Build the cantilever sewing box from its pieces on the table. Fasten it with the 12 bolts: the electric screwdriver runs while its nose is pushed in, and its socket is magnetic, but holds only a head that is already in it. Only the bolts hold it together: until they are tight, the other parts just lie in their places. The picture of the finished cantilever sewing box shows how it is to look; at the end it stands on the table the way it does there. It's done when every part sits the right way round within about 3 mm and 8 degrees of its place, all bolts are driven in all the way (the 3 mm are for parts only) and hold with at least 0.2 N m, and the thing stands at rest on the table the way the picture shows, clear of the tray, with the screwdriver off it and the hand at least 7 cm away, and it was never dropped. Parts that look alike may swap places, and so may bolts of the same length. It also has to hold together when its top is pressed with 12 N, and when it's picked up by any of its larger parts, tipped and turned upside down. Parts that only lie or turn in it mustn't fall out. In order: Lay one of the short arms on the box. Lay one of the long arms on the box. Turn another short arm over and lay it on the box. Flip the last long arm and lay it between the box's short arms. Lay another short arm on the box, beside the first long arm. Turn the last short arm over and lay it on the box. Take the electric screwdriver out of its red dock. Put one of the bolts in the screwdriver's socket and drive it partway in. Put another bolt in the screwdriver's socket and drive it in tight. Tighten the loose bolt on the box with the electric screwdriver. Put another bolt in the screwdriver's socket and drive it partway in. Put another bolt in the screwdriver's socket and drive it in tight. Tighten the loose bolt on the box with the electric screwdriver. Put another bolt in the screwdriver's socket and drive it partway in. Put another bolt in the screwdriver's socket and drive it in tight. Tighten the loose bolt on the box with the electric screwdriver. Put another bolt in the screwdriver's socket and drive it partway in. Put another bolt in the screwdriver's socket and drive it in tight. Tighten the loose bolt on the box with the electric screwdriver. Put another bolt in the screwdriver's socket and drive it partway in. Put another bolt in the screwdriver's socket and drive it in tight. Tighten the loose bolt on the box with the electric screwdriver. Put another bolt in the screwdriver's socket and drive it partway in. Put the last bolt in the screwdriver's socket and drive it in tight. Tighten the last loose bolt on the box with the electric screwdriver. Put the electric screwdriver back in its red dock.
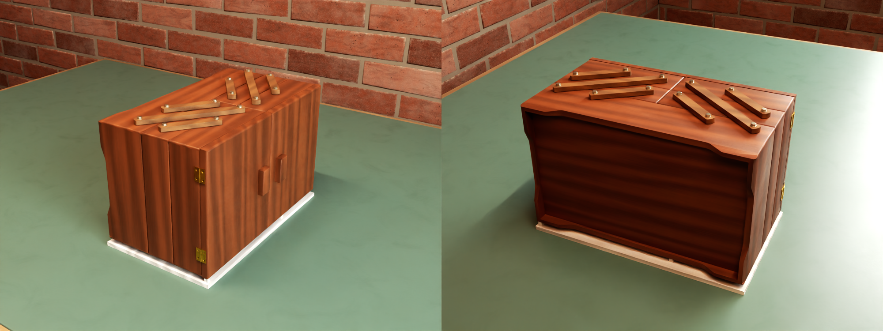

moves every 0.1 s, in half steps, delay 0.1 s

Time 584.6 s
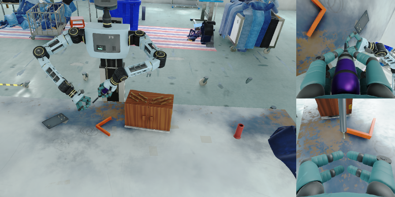C534 R411754585572566478470501405009t519487609i519512609m481512609r481488609e321680642 L438716580439577518421439494009t518512629i519487630m481494629r481506630e531667618

R470504494548548498500 L536410497495500486500i506541465m508523485r508474482
R465506491558560497500 L538404499495502484500i506541465m508523485r508474482
R459506491566570497500e497466484 L544402500495502482500i506541465m508523485r508474482
R455506488572578498500 L550404500496500480500i506541465m508523485r508474482
R451504488572584498500 L558408499496500480500i506541465m508523485r508474482
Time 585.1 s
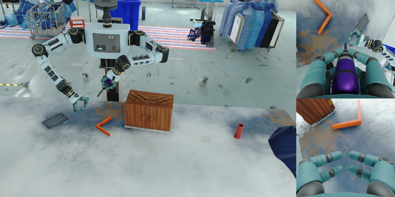C534 R404756583565573479437535431010t519487609i519513609m481513609r481487609e321674640 L446697579448584515415448496009t518512629i519487630m481494629r481506630e534657619

R451504488570588498500 L566416499496500480500i506541465m508523485r508474482
R451504488568590497500 L576426498494500479500i506541465m508523485r508474482
R451506486567592495500 L584438499494500479500i506541465m508523485r508474482
R451506486565594495500e503476486 L594452497496500478500i506541465m508523485r508474482e524466524
R451508486560596497500 L598464498496500478500i506541465m508523485r508474482
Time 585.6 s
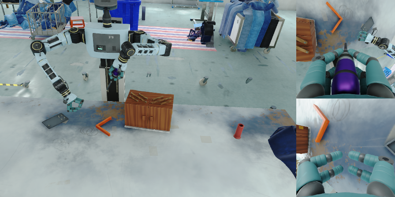C534 R393758580554582481417556505010t519487609i519513609m481513609r481487609e320668638 L461682578461591511408461497009t518512629i519487630m481494629r481506630e539649623

R451506486558598499500 L603476494496500480500i506541465m508523485r508474482
R451506486554600498500 L605486494496502480500i506541465m508523485r508474482
R451506484550600496500 L607494492496502480500i506541465m508523485r508474482
R451508486548602496500 L607496490496500480500i506541465m508523485r508474482
R451508486544604496500 L607498488495500482500i506541465m508523485r508474482
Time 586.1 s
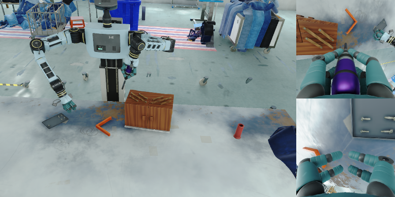C534 R382760576543588481450541576010t519487609i519513609m481513609r481487609e320664637 L483679576474596508403474499009t518512629i519487630m481494629r481506630e545646629

R451508490542606497500e507488489 L607498488495500482500i506541465m508523485r508474482
R451508488540606497500 L607498490495500482500i506541465m508523485r508474482
R451508488536606497500 L605498492496500480500i506541465m508523485r508474482
R453508488532606497500 L601500492496500480500i506541465m508523485r508474482
R455508488528602498500 L595502493495500482500i506541465m508523485r508474482
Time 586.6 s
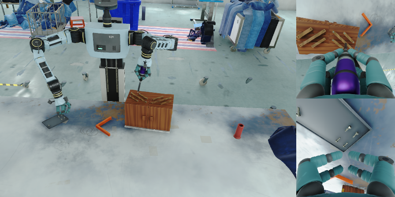C534 R371762573531593480521513597010t519487609i519513609m481513609r481487609e321663635 L506679573487599505401487500009t518512629i519487630m481494629r481506630e550646635

R459506491522590498500e507496489 L587504495495500482500i506541465m508523485r508474482
R465506491518576499500 L572510498495500484500i506541465m508523485r508474482e511500517
R472504494512560499500 L550518500495500486500i506541465m508523485r508474482
R482502497508542499500 L528522502i506541465m508523485r508474482
R490500499504524500500 Li506541465m508523485r508474482
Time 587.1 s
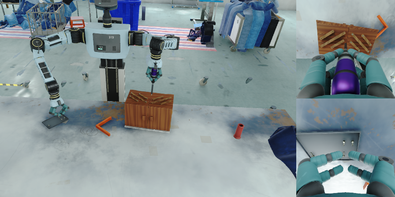C534 R363764571521596479572500570010t519487609i519513609m481513609r481487609e322662634 L521681572498600502400498500009t518512629i519487630m481494629r481506630e552647639

L504506502i506541465m508523485r508474482
L500500502500500498500i506541465m508523485r508474482
Li506541465m508523485r508474482
Li506541465m508523485r508474482
Li506541465m508523485r508474482
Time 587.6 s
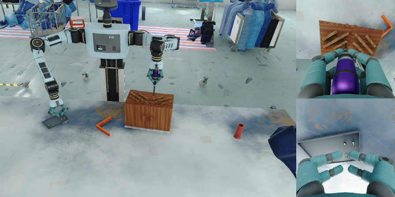C534 R362764571519596479577499564010t519487609i519513609m481513609r481487609e322662634 L522683572499600502400499500009t518512629i519487630m481494629r481506630e552647639

L500496504i506541465m508523485r508474482
Li506541465m508523485r508474482
Li506541465m508523485r508474482
Li506541465m508523485r508474482
Li506541465m508523485r508474482
Li506541465m508523485r508474482
Li506541465m508523485r508474482
Li506541465m508523485r508474482
Li506541465m508523485r508474482
Li506541465m508523485r508474482
Li506541465m508523485r508474482
